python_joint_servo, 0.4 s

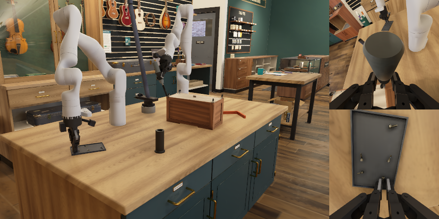R joints -83 46 -27 104 32 38 107, 252 -738 28, 0 0 -100, 94 -34 0, 9. L joints 76 -1 2 134 -76 -3 -77, 199 -99 284, 25 -69 -67, -93 3 -38, 30. Camera 1226 -1304 464, -62 75 -24, 77 64 1
right.servo_j([-1.447, 0.795, -0.474, 1.822, 0.553, 0.663, 1.876])
right.gripper.move(0.009)
left.servo_j([1.328, -0.015, 0.035, 2.341, -1.325, -0.059, -1.337])
left.gripper.move(0.030)

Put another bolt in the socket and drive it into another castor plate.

right.servo_j([-1.447, 0.795, -0.473, 1.823, 0.553, 0.661, 1.875])
left.servo_j([1.303, -0.031, -0.018, 2.322, -1.858, -0.099, -0.807])
left.gripper.move(0.000)
